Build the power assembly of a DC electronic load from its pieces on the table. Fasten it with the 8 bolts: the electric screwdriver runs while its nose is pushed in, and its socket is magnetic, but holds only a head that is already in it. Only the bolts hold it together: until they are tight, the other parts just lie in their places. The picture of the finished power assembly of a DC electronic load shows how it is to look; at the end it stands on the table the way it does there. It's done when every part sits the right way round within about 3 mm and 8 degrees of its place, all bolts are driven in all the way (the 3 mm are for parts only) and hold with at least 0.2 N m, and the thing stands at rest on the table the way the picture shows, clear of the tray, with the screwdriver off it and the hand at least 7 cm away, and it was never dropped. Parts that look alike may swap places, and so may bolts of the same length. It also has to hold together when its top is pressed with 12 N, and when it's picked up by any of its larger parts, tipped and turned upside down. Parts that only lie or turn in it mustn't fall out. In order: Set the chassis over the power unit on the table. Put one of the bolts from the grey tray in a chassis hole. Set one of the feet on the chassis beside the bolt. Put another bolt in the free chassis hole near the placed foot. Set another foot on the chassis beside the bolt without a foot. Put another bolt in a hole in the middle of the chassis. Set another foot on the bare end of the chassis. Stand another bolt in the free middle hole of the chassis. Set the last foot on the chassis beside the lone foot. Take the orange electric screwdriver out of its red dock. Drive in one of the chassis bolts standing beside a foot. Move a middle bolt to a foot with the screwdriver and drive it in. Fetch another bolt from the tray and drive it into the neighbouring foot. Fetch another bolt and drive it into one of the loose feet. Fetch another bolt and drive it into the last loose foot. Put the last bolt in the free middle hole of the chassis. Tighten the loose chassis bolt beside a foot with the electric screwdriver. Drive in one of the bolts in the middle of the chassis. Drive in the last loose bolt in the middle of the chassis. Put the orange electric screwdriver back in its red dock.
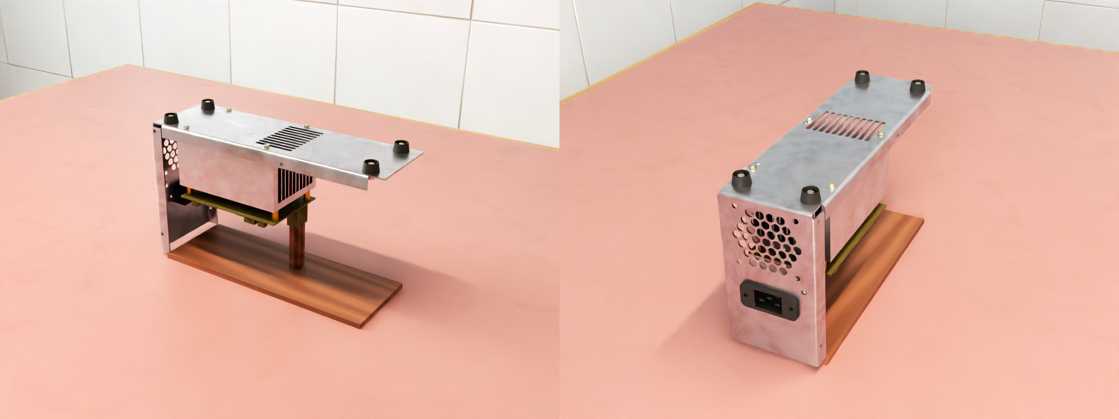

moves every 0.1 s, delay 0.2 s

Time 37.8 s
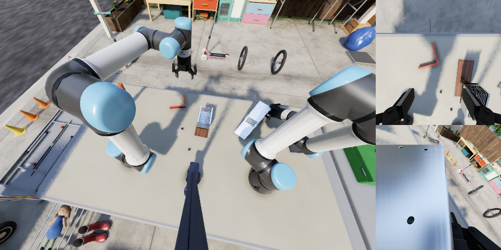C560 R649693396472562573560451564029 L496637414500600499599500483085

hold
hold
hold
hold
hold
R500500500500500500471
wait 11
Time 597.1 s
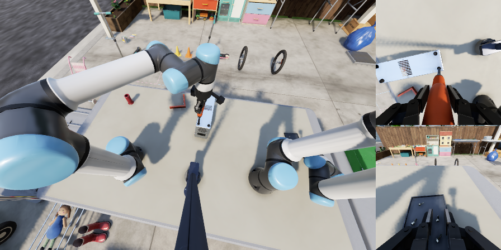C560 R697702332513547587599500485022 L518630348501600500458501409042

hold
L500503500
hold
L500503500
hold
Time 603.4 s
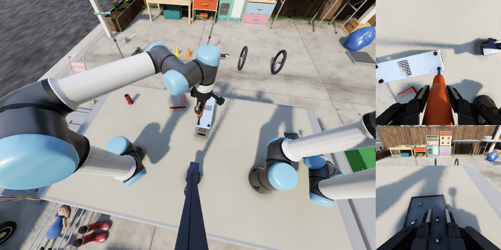C560 R697702332513547587599500485022 L519631348501600501458501409042

hold
hold
hold
hold
hold
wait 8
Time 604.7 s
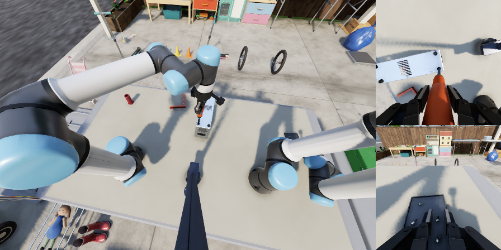C560 R697702332513547587599500485022 L519631348501600501458501409042

hold
hold
hold
hold
hold
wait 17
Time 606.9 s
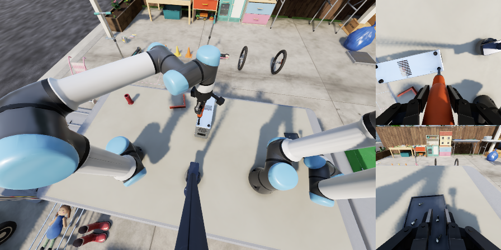C560 R697702332513547587599500485022 L519631348501600501458501409042

hold
hold
L500503500
L499504500
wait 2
L500504500
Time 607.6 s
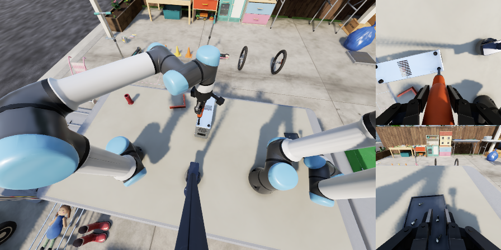C560 R697702332513547587599500485022 L518631348501600500458501409042

hold
hold
L500504500
hold
hold
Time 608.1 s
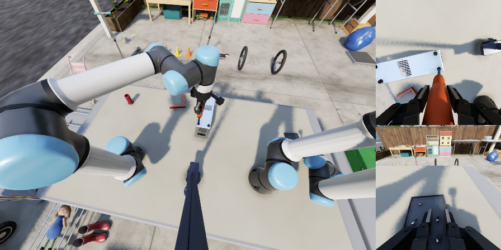C560 R697702332513547587599500485022 L518631348501600500458501409042

L500504500500501500500
hold
hold
L500504500
L500499500500500500500
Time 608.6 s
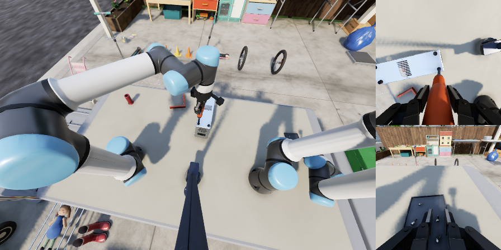C560 R697702332513547587599500485022 L518631348501600500457500410042

hold
hold
hold
hold
hold
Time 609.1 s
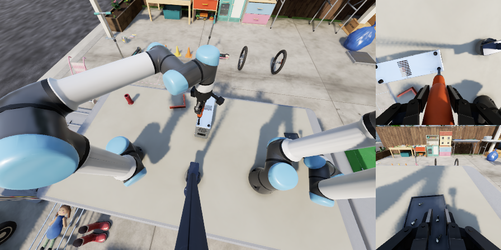C560 R697702332513547587599500485022 L518631348501600500458501409042

hold
hold
hold
hold
hold
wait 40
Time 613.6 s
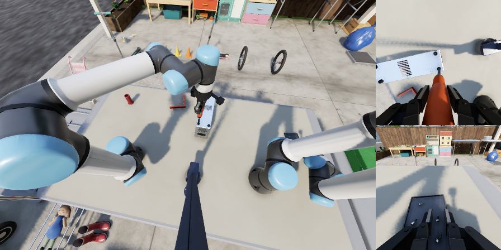C560 R697702332513547587599500485022 L518631348501600500458501409042

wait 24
L500501500
L500496500
L500491500
L500488500
L500489500
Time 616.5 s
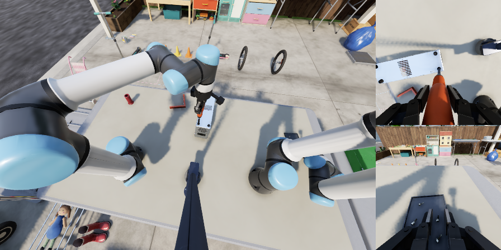C560 R697702332513547587599500485022 L518630348501600500458501409042

L500494500
hold
hold
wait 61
R500501500500499500490
R499503500500498500500
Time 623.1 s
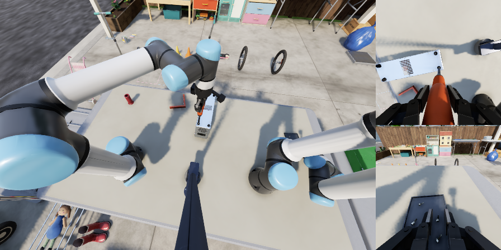C560 R697702332513547587599500485022 L518627348501600500458501409042

R499505501500497500500
R499505501500497500500
R500504500500498500500
R500504499500499500500
R500503500
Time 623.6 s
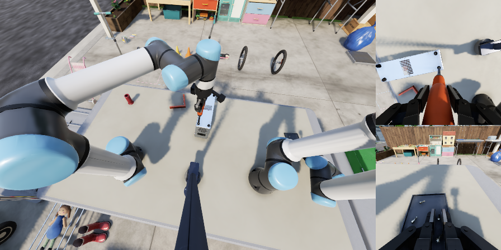C560 R697703332509547588599500489012 L518627348501600500458501409042

R500503500
R500504500
R500504500
R500500500
hold
